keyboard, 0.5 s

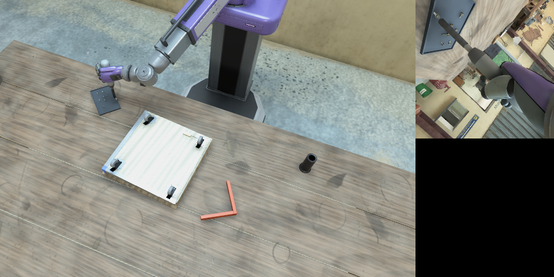R -390 941 933, -62 4 79, -77 18 -61, 0, tips 35 65 102, 19 32 74, 6 29 74, -8 26 69, -20 27 70. Base. Camera 1107, 5 85 53, 100 -5 0

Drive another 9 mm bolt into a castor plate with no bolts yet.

> d2 r1
